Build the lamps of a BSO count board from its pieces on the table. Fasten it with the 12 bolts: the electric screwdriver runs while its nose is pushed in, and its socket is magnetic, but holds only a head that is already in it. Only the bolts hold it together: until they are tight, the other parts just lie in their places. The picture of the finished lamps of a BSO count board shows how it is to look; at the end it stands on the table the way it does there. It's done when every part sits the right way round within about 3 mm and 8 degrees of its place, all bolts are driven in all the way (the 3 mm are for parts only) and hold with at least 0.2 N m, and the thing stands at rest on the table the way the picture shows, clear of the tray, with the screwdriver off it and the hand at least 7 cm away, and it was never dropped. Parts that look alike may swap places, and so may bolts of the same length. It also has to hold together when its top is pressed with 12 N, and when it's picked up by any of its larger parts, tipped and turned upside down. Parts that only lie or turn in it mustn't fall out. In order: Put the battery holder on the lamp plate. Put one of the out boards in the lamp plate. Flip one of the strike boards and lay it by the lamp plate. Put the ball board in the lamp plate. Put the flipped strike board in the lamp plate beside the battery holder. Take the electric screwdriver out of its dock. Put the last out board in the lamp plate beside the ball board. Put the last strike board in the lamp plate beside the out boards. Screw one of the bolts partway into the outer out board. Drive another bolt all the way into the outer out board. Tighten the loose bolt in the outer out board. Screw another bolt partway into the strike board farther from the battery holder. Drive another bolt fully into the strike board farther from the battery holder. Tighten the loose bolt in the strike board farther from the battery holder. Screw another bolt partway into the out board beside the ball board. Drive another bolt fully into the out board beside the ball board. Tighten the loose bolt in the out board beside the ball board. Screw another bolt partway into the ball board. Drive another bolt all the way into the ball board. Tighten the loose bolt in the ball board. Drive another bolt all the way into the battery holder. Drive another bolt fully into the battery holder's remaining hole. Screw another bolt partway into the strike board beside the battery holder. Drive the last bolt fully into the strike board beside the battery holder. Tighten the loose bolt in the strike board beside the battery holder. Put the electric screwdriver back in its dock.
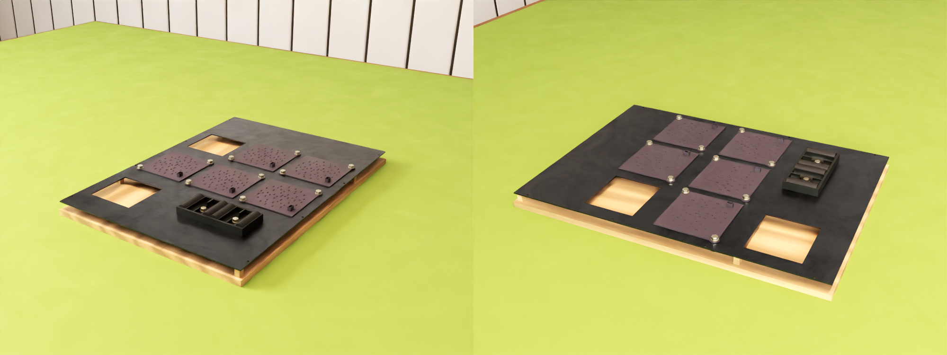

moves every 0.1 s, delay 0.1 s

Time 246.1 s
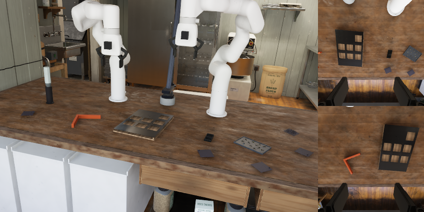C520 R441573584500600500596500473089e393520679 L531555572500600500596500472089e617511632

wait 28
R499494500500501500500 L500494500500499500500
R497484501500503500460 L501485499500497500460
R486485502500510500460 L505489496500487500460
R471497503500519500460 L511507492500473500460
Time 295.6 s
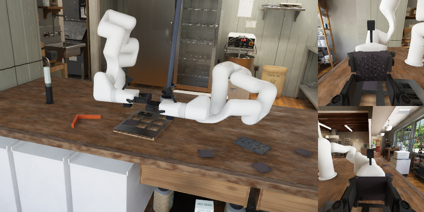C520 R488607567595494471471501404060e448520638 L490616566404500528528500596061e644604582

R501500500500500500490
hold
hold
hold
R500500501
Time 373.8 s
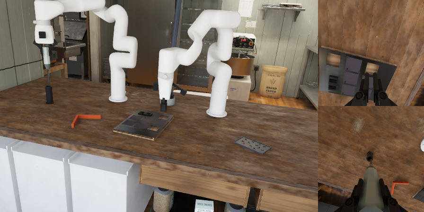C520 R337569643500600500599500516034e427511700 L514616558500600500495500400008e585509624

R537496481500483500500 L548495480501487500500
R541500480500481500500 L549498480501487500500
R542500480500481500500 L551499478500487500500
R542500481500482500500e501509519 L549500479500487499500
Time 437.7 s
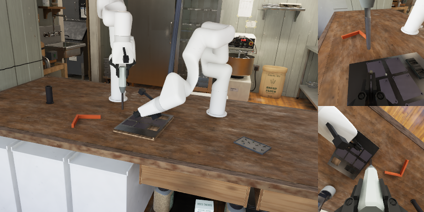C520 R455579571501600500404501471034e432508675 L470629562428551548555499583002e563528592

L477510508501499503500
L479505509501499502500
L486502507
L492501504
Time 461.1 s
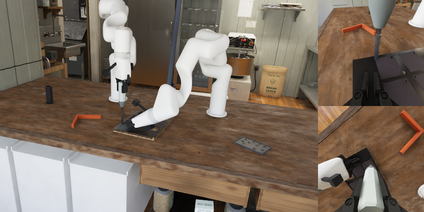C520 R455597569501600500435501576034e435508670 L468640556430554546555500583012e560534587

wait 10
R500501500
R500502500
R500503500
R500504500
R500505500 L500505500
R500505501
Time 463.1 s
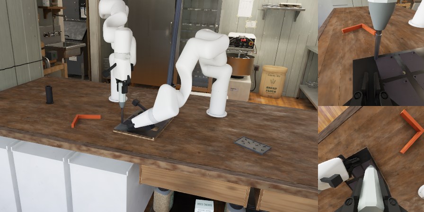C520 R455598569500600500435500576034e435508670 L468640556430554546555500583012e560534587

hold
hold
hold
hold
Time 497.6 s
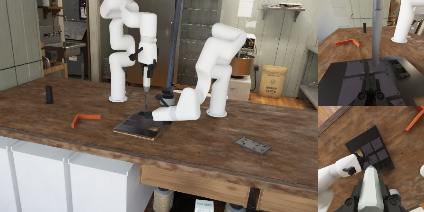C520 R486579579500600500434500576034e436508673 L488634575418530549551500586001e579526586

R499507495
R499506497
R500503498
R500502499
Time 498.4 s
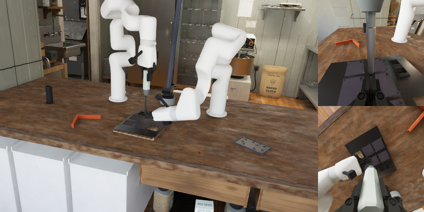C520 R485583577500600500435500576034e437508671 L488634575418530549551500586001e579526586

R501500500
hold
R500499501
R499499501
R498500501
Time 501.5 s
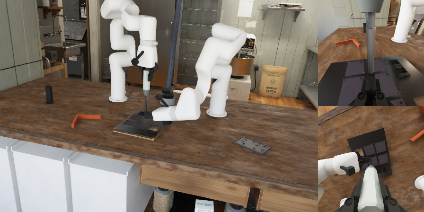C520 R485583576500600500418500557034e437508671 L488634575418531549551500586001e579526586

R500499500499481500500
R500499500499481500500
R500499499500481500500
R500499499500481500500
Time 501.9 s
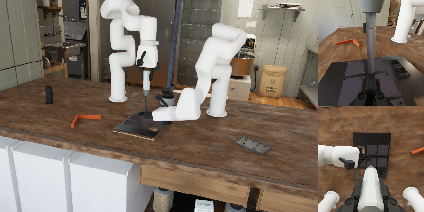C520 R486583576500600500404500527034e438508671 L488633575418530549551500586001e579526586

R501499499500481499500
R501498500499481499500
R500498500499481499500
R500498500499482499500
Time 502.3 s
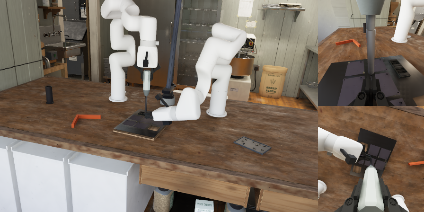C520 R486583576501600500400500498034e437508671 L488633575418530549551500586002e579526586

R500499499500483500500
R501499499500485500500
R501499500500488500500
R500499500499492499500
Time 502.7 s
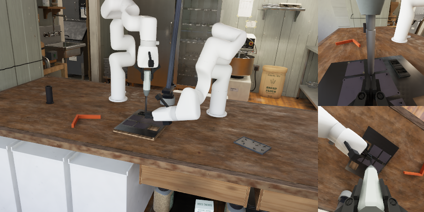C520 R486583576500600500403500476034e438508671 L488633575418530549551500586002e579526586

R500500500499495499500
hold
hold
hold
hold
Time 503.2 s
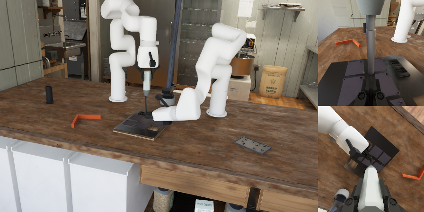C520 R486584576500600500404501471034e438508671 L488634575418531549551500586002e579526586

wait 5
L500500500500500500514
L500500500500500500506
hold
hold
hold
hold
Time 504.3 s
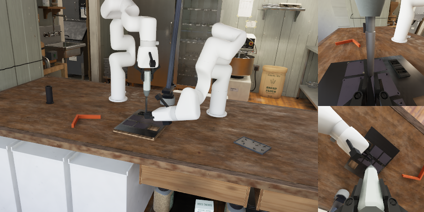C520 R486584576501600500404501471034e437508671 L488634575418531549551500586012e579526586

hold
hold
hold
hold
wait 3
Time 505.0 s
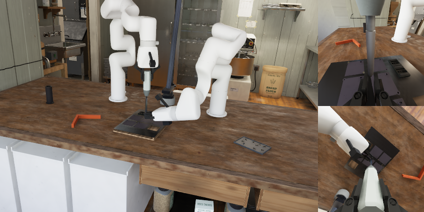C520 R486584576501600500404501471034e437508671 L488634575418531549551500586012e579526586

hold
L503501498
L510502492
L513503482499500497500
L507503470496500493500
R502502497 L499503462494500490500
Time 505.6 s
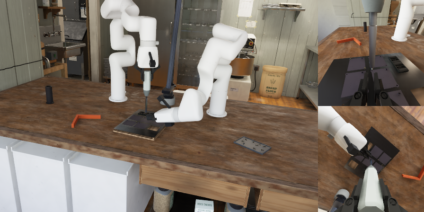C520 R486584576501600500404501471034e437508671 L492635569419534548551500586012e580526586

R505508493 L495504460493500488500
R507513490 L493505464493500488500
R507515489 L493505473494500491500
R507514490500499500500 L496507484497500495500
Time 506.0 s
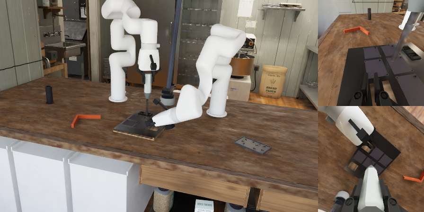C520 R488587574501600500404501471034e440508668 L490636555425549544551500586012e577527585

R505513493 L498508492498500498500
R503510496500500500500 L499507497
R501507498 L499502500
R500505500
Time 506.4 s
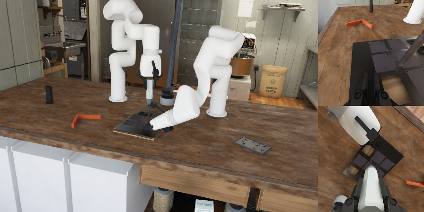C520 R490594570501600500404501471034e443509664 L489639550428554543551500586012e575529583

hold
L500500500
L500500500500500499500
hold
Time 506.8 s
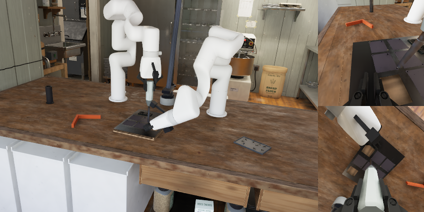C520 R490595570501600500404501471034e443509664 L489639550428554543551500586012e575529584

hold
hold
hold
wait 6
R500501500 L500501500
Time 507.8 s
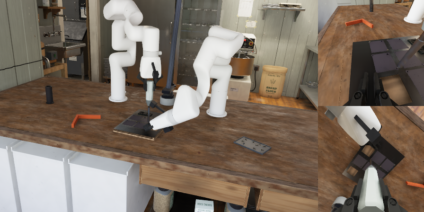C520 R490595570501600500404501471034e443509664 L489639550428555543551500586012e575529584

R500502500 L500502500
R500502500 L500502500
L500502500
L500502500
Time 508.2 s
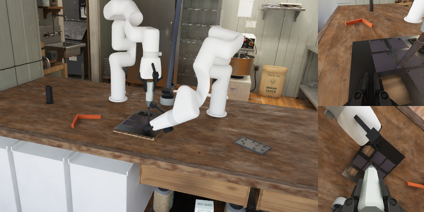C520 R490596570501600500404501471034e443509663 L489640550428555543551500586012e575530583

R500500499
R500500500 L500502500
L500503500
hold
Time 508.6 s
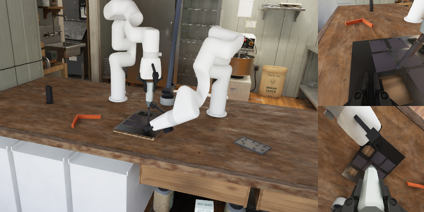C520 R490596570501600500404501471034e443509663 L489640550428555543551500586012e575530583

hold
R499499500
hold
R500500499
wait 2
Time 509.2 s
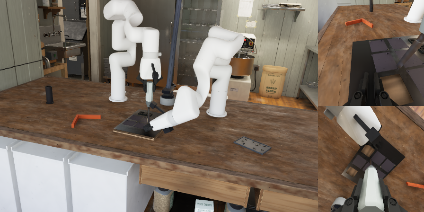C520 R490596570501600500404501471034e443509663 L489640550428555543551500586012e575530583

hold
R500499500
hold
hold
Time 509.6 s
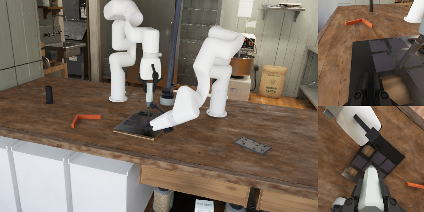C520 R490597570501600500404501471034e443509663 L489640550428555543551500586012e575530583

hold
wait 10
R500500501 L500504501
hold
R500500500
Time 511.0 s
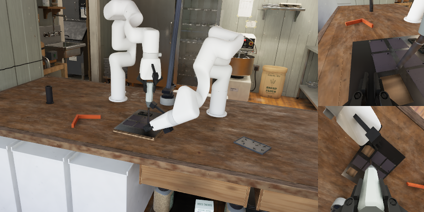C520 R490597570501600500404501471034e443509663 L489640550428555543551500586012e575530583

hold
R500500500
R501500500 L500505501
R500500500
R500500500
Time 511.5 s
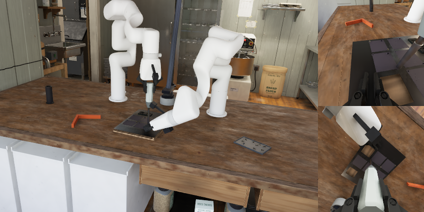C520 R490597570501600500404501471034e443509663 L489640550428555543551500586012e575530583

hold
hold
hold
R500500500
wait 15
R500501500
R500502500
R500503500 L500504501
R499504500
R499505500
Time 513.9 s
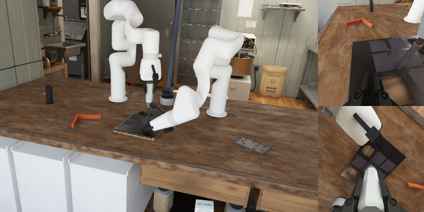C520 R490598570501600500404501471034e443510663 L489640550428555543551500586012e575530583

hold
R500504501
R500504501
hold
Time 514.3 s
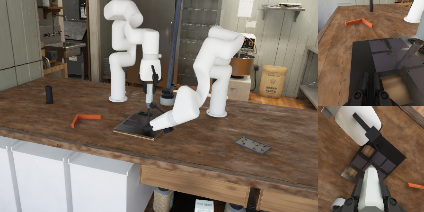C520 R490598570501600500404501471034e443510663 L489640550428555543551500586012e575530583

hold
hold
hold
hold
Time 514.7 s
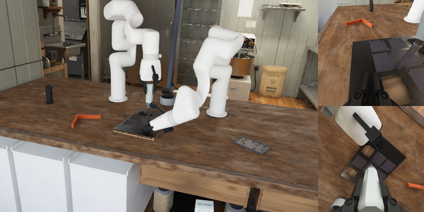C520 R490598570501600500404501471034e443510663 L489640550428555543551500586012e575530583

hold
hold
hold
hold
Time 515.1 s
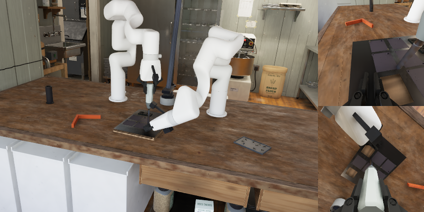C520 R490598570501600500404501471034e443510663 L489640550428555543551500586012e575530583

R500501501
hold
R500500500
hold
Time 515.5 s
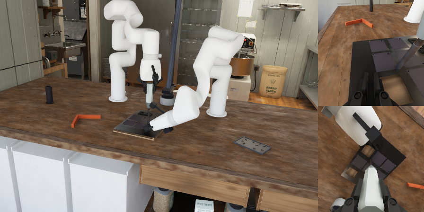C520 R490598570501600500404501471034e443510663 L489640550428555543551500586012e575530583

hold
hold
hold
hold
hold
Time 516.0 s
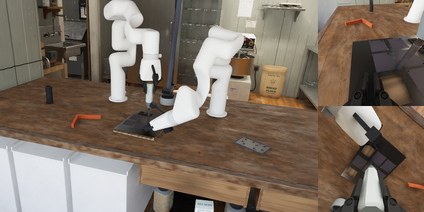C520 R490598570501600500404501471034e443510663 L489640550428555543551500586012e575530583

hold
hold
hold
hold
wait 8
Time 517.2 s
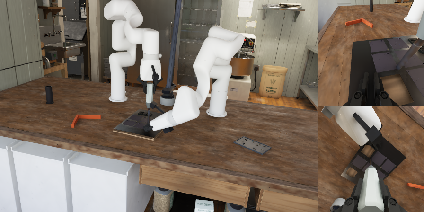C520 R490598570501600500404501471034e443510663 L489640550428555543551500586012e575530583

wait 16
R500500500
R500499500
R500497500
R500495500
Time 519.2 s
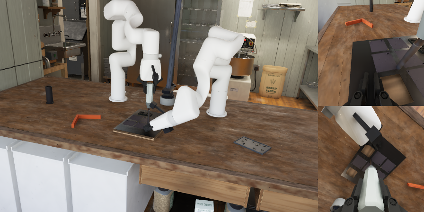C520 R490598570501600500404501471034e443509663 L489640550428555543551500586012e575530583

R500493499
R500492499
R500491499
R500494500
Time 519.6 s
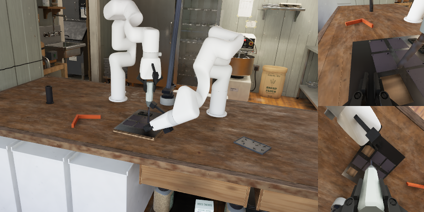C520 R490596570501600500404501471034e443509663 L489640550428555543551500586012e575530583

R500489499 L503499499
R500483500 L509491496500499499497
R501477500 L516482493499499499500
R501474500 L520475492498498498500
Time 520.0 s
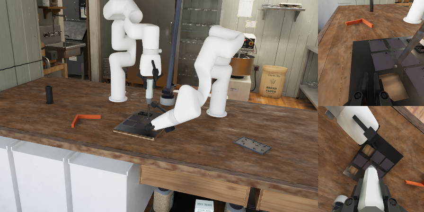C520 R490590570501600500404501471034e442509665 L493636548428556542550500586011e577527585

R500475499 L528473495498497495500
R500478499 L535469496496496492500
R501483500 L542469495495495490500
R501488500 L543472497495495489500
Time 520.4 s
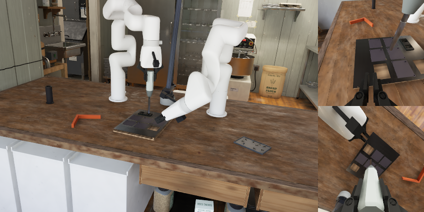C520 R490580570501600500404501471034e442509665 L507624546432565534545500589008e583516600

R500493500 L547476497495494487500
L549480497495493487500
L552486497495493486500
L552493497495493485500
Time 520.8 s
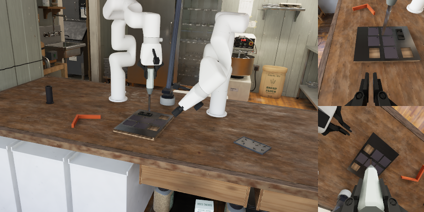C520 R490579570501600500404501471034e442509665 L529615545443579521535500594008e589509618

L552498497495493485500
L555500496496493485500
L553500496497493485500
L554501497497493484500
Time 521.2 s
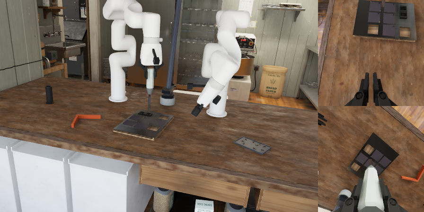C520 R490579570501600500404501471034e442509665 L552614543460591510524500597008e592508629

L554501496497493484500
L555502496497493484500
L554505496497493484500
L552510497498493484500
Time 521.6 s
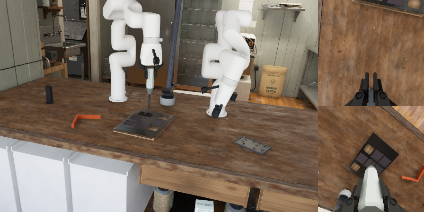C520 R490579570501600500404501471034e442509665 L575615542480598503514500599008e593508635

L553516497499492485500
L551521497499493485500
L547525498500494486500
L544528498500494486500
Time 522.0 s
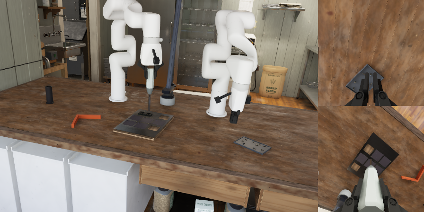C520 R490579570501600500404501471034e442509665 L597623541501600500503500600008e594508631

L537529498500495488500
L526526498499496492500
L517525499499497494500
L511523500500499496500
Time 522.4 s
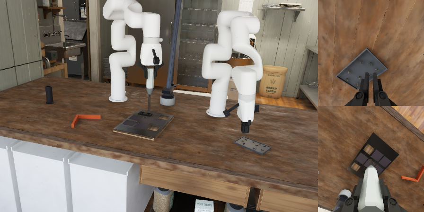C520 R490579570501600500404501471034e442509665 L610635540514599501496500600008e595509620

L505519500500500498500
L503512500
L500507501
hold
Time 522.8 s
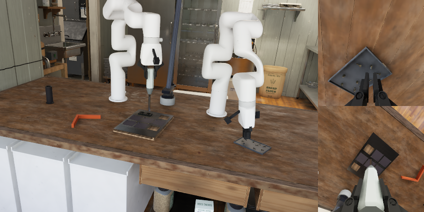C520 R490579570501600500404501471034e442509665 L611641540516599501496500600008e596510615

hold
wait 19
L500501500
L500502499500502500500
L500504499500504500500
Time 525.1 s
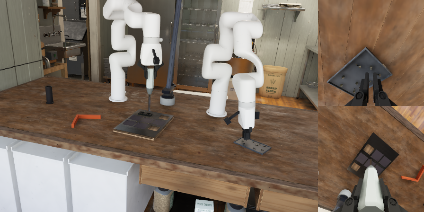C520 R490579570501600500404501471034e442509665 L611641540516599501497500600008e597510615

L500504499500503500500
L500504500500502500500
L500503500
L500504501
